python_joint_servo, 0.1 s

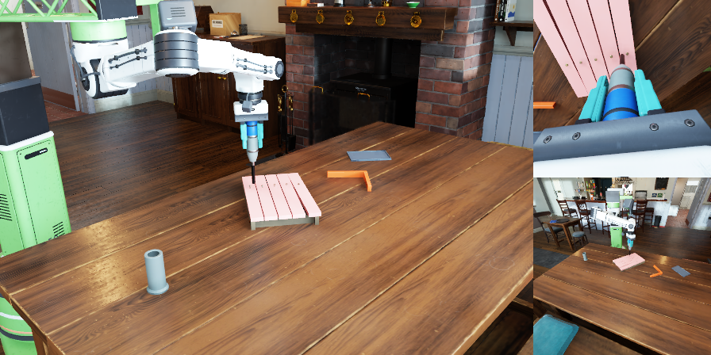R joints 28 105 -100 113 -80 75 141, 680 186 180, 0 0 -100, -85 -52 0, 35. Torso joints 353. Base. Camera 1329 -1084 625, -40 84 -36, 91 42 -3
arm.servo_j([0.481, 1.828, -1.750, 1.969, -1.400, 1.310, 2.466])
arm.gripper.move(0.035)
torso.move(0.353)
base.move(0.000, 0.000, 0.000)

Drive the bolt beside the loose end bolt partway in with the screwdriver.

arm.servo_j([0.501, 1.830, -1.747, 2.007, -1.405, 1.301, 2.484])
arm.gripper.move(0.000)
